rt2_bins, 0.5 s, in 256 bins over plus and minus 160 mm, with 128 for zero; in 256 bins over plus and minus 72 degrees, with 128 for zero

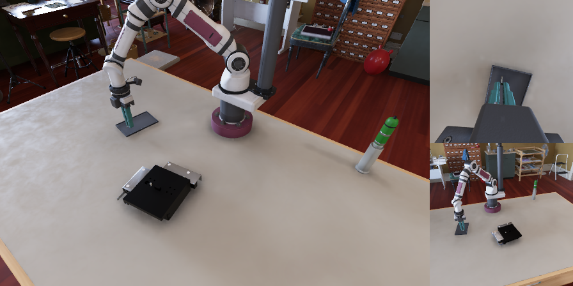R 276 -306 33, 1 0 -100, -6 -100 0, 6. Camera 693 424 652, -59 -43 -68, -60 80 1

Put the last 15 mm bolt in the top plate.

0 161 184 156 156 135 84 255
